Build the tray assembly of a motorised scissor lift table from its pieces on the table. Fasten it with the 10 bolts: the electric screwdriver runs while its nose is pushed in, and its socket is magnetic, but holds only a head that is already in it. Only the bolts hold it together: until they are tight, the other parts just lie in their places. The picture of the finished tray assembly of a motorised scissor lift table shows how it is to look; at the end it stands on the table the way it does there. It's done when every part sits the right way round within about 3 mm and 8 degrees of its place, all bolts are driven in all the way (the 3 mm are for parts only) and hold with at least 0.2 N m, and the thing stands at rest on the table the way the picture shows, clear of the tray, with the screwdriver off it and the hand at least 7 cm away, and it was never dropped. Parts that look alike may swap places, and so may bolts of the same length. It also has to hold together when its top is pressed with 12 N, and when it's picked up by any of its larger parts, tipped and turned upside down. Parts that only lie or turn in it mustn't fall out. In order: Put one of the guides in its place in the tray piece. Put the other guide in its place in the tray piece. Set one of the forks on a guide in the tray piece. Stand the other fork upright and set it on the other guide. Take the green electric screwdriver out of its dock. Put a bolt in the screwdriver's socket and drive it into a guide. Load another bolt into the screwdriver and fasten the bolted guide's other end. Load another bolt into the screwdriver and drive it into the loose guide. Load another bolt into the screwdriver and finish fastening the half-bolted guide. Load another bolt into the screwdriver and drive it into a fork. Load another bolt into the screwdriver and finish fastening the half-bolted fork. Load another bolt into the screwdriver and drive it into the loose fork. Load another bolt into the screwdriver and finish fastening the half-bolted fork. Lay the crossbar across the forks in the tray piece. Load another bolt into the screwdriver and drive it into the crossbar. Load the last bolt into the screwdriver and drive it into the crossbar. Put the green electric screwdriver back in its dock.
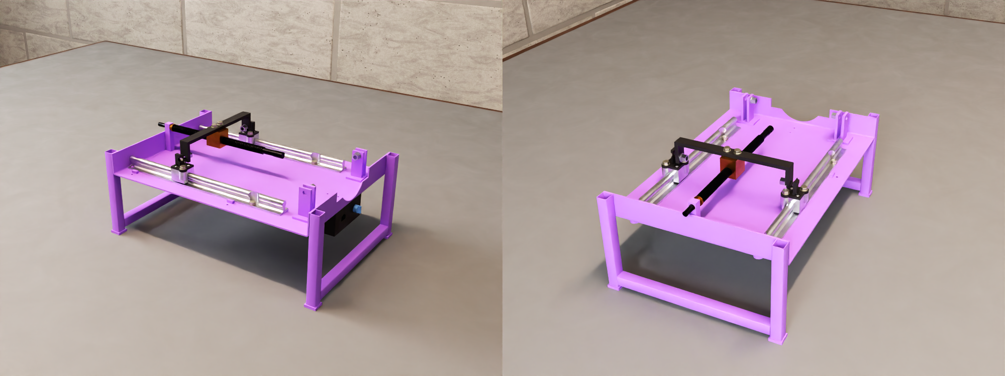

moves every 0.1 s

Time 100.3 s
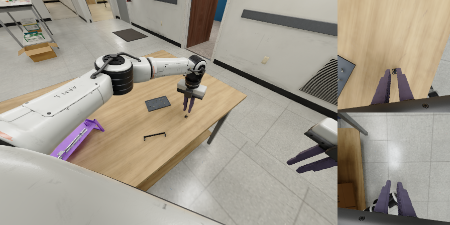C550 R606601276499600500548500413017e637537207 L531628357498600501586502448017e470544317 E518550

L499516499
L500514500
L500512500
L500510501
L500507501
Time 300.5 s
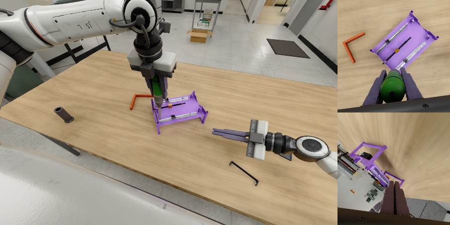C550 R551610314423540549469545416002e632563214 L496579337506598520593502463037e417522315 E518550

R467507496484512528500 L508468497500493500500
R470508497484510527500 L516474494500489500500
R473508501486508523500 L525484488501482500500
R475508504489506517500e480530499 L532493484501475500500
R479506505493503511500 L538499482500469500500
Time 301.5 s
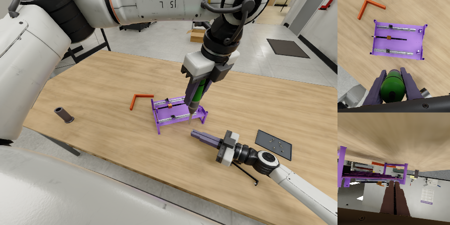C550 R531616317418517555444500417002e619584216 L525574323488598517588503547037e457510316 E518550

L510517495501491499500
L503514498
L500509499
L500504500
L500501500
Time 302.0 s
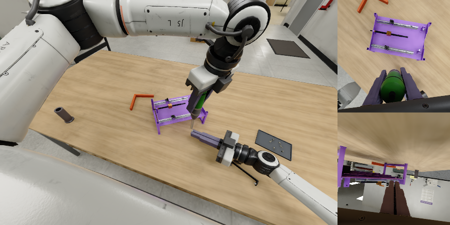C550 R531616317418517555444500417002e619584216 L528582321487598517585501553037e461513317 E518550

hold
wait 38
L501499498
L502499497
L503500495
L503501495
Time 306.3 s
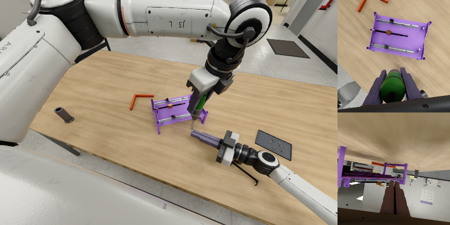C550 R531616317418517555444500417002e619584216 L529582321487598517585502553037e461514317 E518550

L502502497
R500499500 L501502498
hold
L500500500500501500500
L500500500500506500500
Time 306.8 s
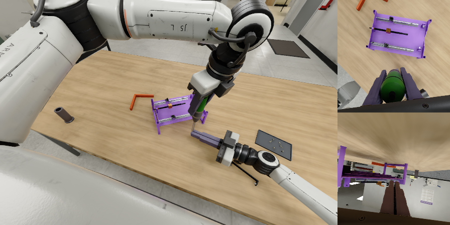C550 R531616317418517555444500417002e619584216 L529583319487598517585502553037e462514317 E518550

L501500500500512500500
L502500501500519500500
L502499501500524500500
L502499501500526500500
R499499500 L503499501500527500500
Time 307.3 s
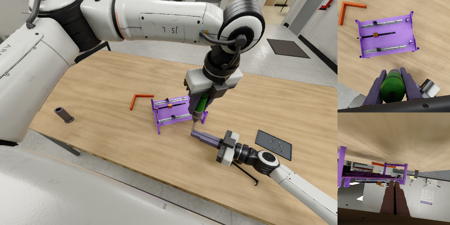C550 R531616317418517555444500417002e619584216 L530583320494598521597501523037e458515318 E518550

L503500500500526500500
L503499500500526500500
L502498500499526500500e489501501
L502498499500526500500
L503498498500527500500
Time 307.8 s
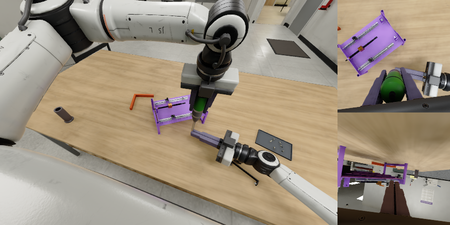C550 R531615317418517555444500417001e619584216 L532583320504598521596502473037e453516319 E518550

L503498499500527500500
L502499499499526500500
L501499499500525500500
L501498498500520500500
L501498499500514500500
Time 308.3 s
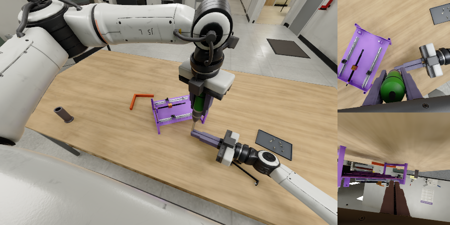C550 R531615317418517555444500417002e619584216 L533583319514598516570502428037e448520320 E518550

L501498499500507500500
hold
hold
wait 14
R500501500500500500515
R500501500500500500514
